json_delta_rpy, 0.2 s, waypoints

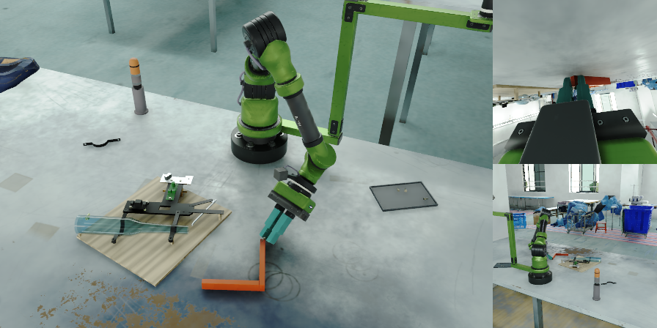R 351 172 22, 71 -29 -65, 36 93 -2, 12. Camera 1054 430 787, -73 -33 -60, -41 91 0

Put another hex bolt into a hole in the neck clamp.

{"arm": {"position": {"x": 0.7, "y": 0.4, "z": -2.0}, "rotation": {"roll": -1.7, "pitch": -5.4, "yaw": -1.2}}}
